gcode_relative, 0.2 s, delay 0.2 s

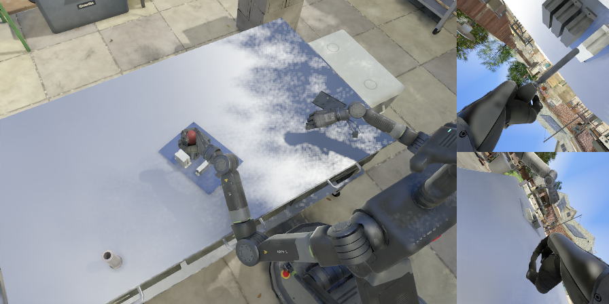R 529 -119 51, 45 31 -84, 6 92 38, 0, tips 18 39 105, 19 51 107, 6 45 63, -10 43 56, -22 42 51. L 647 471 228, 53 85 -5, -84 53 10, 0, tips 35 -62 104, 20 -35 71, 5 -34 71, -8 -30 68, -21 -28 66. Base. Camera 28 654 1244, 41 -28 -87, -50 -86 4

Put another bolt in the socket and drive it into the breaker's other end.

T1 G91 G1 X-13.4 Y35.2 Z0.4 A-1.1 B-6.3 C10.2 S0.0
T2 G91 G1 X-15.0 Y-42.4 Z-7.6 A-3.3 B0.1 C-6.9 S0.0
T2 M100 (ring) 0.1 -0.1 -1.0
